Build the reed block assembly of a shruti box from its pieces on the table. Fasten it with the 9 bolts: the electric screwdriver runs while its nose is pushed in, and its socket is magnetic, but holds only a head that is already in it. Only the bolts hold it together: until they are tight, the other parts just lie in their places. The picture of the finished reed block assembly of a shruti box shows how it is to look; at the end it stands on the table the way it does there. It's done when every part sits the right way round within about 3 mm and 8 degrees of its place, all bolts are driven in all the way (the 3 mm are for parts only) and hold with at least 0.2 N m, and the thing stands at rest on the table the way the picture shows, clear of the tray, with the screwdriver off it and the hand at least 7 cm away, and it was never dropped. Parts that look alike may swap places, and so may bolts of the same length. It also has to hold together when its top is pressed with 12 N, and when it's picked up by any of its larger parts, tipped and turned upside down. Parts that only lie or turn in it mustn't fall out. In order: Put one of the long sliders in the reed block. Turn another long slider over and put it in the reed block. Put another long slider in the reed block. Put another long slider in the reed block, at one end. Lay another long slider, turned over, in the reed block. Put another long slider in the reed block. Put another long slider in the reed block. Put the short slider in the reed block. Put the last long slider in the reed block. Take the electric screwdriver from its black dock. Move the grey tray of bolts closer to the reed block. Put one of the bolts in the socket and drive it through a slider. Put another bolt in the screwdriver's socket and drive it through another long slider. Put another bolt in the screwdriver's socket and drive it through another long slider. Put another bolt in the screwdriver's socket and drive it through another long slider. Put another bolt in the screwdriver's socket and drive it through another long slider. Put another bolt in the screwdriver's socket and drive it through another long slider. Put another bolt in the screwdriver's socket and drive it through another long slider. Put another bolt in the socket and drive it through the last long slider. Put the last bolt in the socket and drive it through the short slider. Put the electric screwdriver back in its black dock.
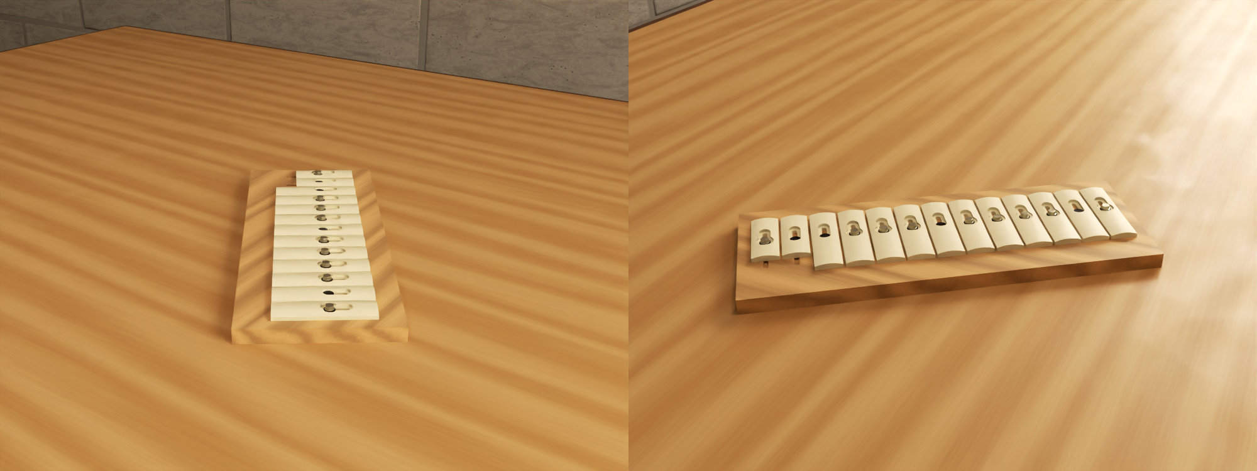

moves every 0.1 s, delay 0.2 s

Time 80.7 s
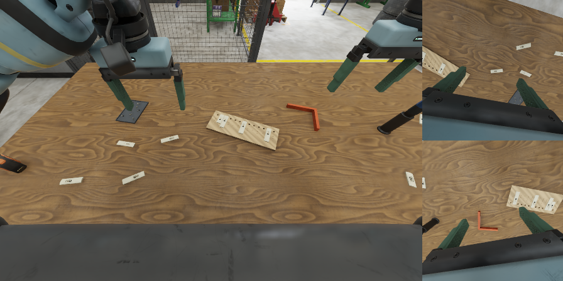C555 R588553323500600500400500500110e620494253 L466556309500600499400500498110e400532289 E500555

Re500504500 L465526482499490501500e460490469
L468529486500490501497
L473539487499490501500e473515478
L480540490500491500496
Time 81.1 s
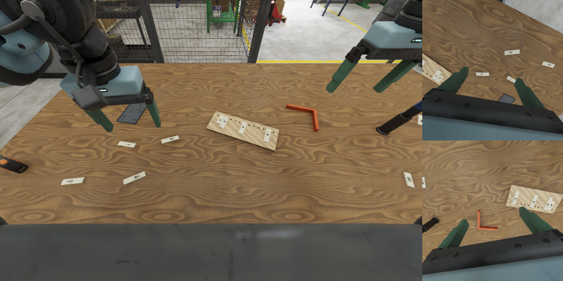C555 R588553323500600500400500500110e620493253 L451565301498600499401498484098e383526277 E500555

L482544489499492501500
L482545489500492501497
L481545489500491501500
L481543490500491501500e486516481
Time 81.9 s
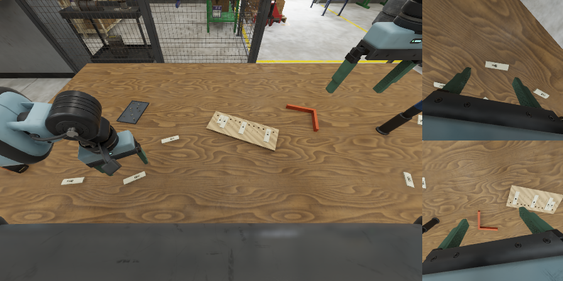C555 R589554323500600500400500500110e620494254 L433605292497600497410496458091e366544259 E500555

L498511500
L499503501500500500497
hold
L500500500
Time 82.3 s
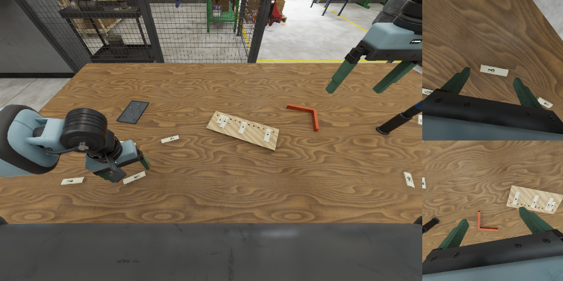C555 R588554323500600500400500500110e620494253 L432611291497600497410496457094e365547258 E500555

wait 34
L500502500500500500503
L498510499500499501500
L496518499500498501493
L496518500501498500500
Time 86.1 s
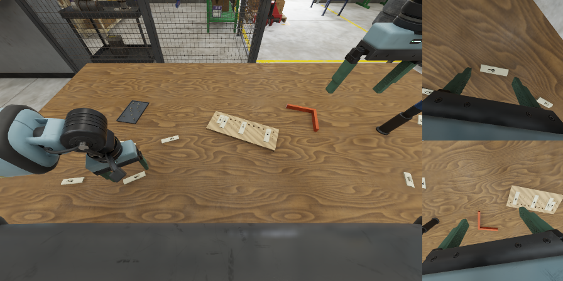C555 R588554323500600500400500500110e620494254 L432611292497600497410496457092e365547258 E500555

L497514500
L498511500
L499509501
L500505501
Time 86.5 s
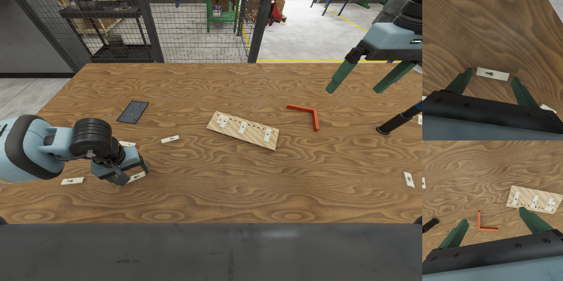C555 R588554323500600500400500500110e620494253 L431618291497600498411496455085e365550257 E500555

L500502500500500500503
L500500500
L499500500500500500481
hold
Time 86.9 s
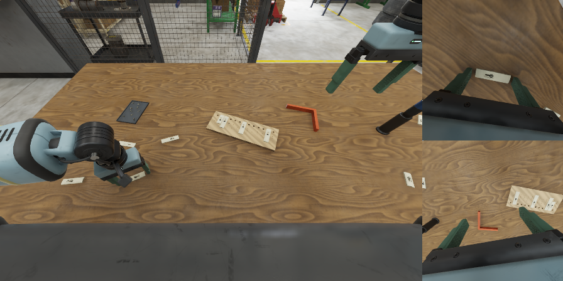C555 R588554323500600500400500500110e620494253 L431621292497600498411496455088e365551257 E500555

L500500500
hold
hold
L500500500500500500496
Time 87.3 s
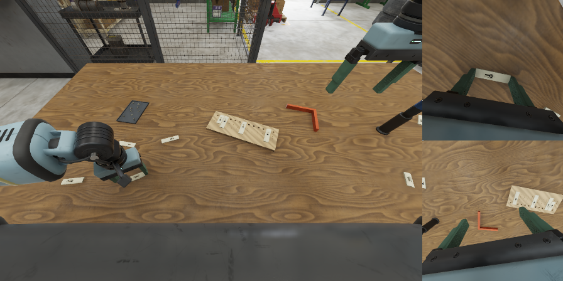C555 R588554323500600500400500500110e620494254 L430621292497600498411496455072e365551257 E500555

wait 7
R503499500
R506498499501500499500
R510497498501500498500
R513496497501500498500e502496492
R517495496501500498500
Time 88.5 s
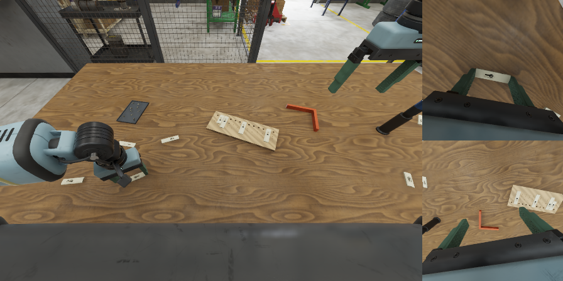C555 R590553323501600501400501500110e621494253 L430621292497600498411496455072e365551257 E500555

R520494495501500497500e503495488
R524494494502500496500e503494486
R526492492502499496500e505494483
R529492490501499496500e506496482
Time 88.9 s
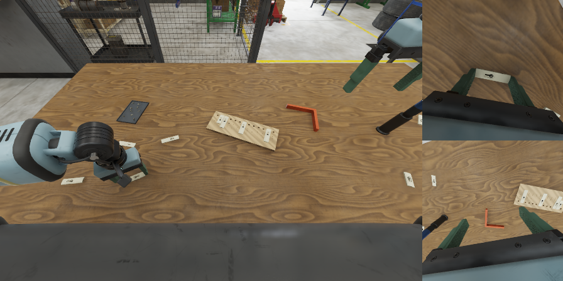C555 R598551321505600503400505500110e622493249 L430621292497600498411496455072e365551257 E500555

R532493489501500496500e506497481
R533493487501500496500e507498479
R534493484501500496500e507498477
R536494482501499497500e507499475
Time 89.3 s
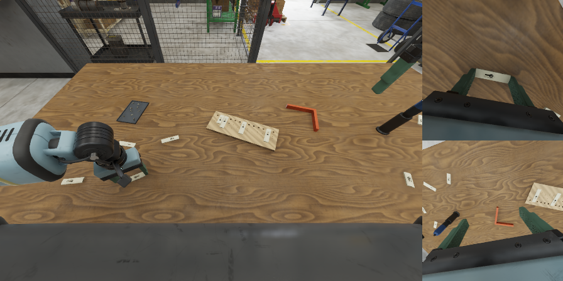C555 R614547316511599505401512499110e626491238 L430621292497600498411496455072e365551257 E500555

R536496480501499497500e508501475
R536498479500499497500e508503475
R536500477500499497500e508505474
R534502475499498498500e508507474
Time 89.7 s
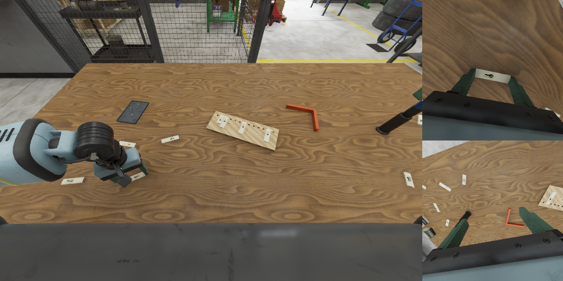C555 R627546308515599507401515498110e629491230 L430621292497600498411496455072e365551257 E500555

R531505474499498499500e508509475
R530508474499497499500
R528511474498496500500e508513476
R525514475498496500500
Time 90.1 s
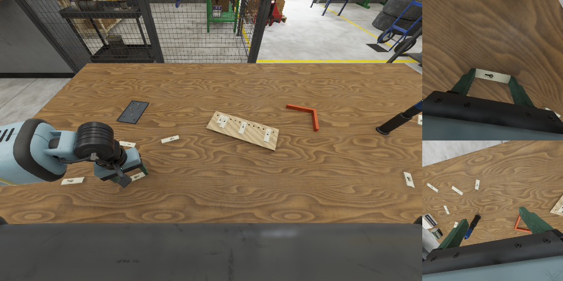C555 R642547297517598507402517495110e632494218 L430621292497600498411496455072e365551257 E500555

R522516477498496501500
R519518478498495502500e507518482
R516521479498493502500e508521483
R512523481498492502500e507521485
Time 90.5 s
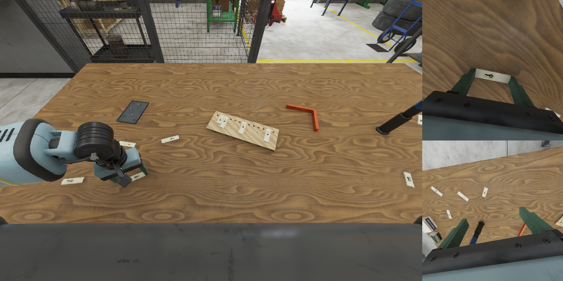C555 R653553286515599506402516488110e636501208 L430621292497600498411496455072e365551257 E500555

R509523485498492502500e506520489
R506523487497492502500e506521491
R503524489497491503500e506522493
R502523492498491503500e505521494
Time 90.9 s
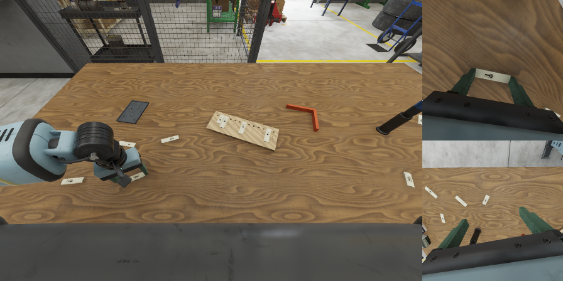C555 R658563279511599504404512475110e639510201 L430621292497600498411496455072e365551257 E500555

R500523494498490502500e505520496
R498521496498490502500e504519498
R496520499499490502500e504518500
R495519500499490502500e503517500
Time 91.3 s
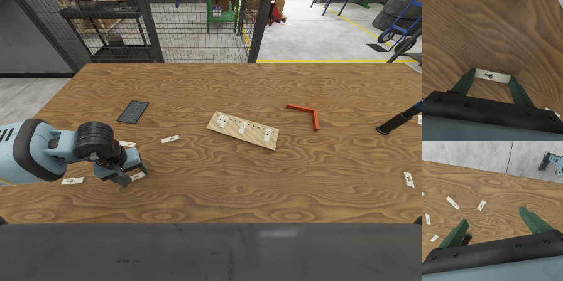C555 R658574275506600503408507461110e641520198 L430621292497600498411496455072e365551257 E500555

R495517501499490502500e503514502
R494516501499490502500e503514503
R494514503499491501500e502512503
R494513503499492501500e502511504
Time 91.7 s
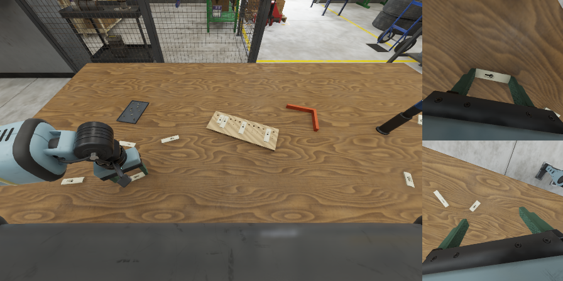C555 R656583276502600502416503445110e643529198 L430621292497600498411496455072e365551257 E500555

R495510503499492501500
R496508503500493501500e501508503
R495509502499494500500
R496506503500495500500
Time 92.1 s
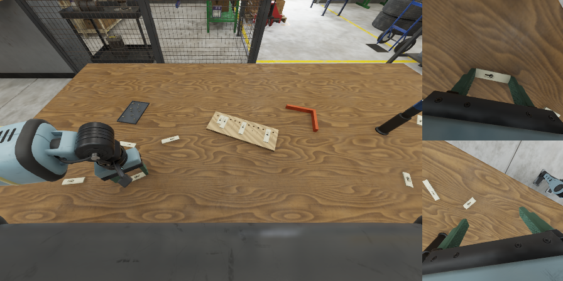C555 R654588277501600500423501436110e644532200 L430621292497600498411496455072e365551257 E500555

R497504503500496500500e501505502
R498503502500497500500
R498502501500498500500
R499502500
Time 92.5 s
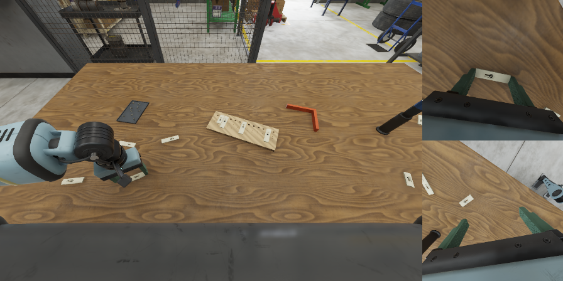C555 R652590278501600500428501431110e644534201 L430621292497600498411496455072e365551257 E500555

hold
R500500500
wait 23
L501496501
L502486502
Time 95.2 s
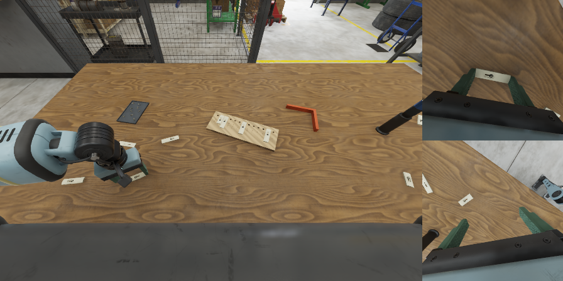C555 R652591278501600500429501430110e644535201 L430621292497600498411496455072e365551257 E500555

L505477506500498500500
L512476518500492500500
L518481529500487500500
L522485535500484499500
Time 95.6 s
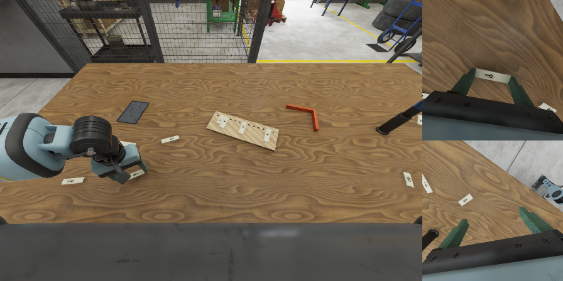C555 R652591278501600500429501430110e644535201 L432614294497600498412496452072e367548261 E500555

L524488538500483499500e524496530
L525493538501483499500
L526495539501483499500
L524498540501484499500
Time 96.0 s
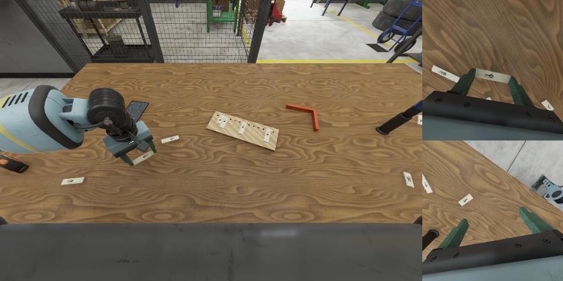C555 R652590278501600500429501430110e644535201 L441608307498600497425497434072e375547271 E500555

L522500541502484499500
L523502540502484499500
L523504537501485499500
L519504528501489499500
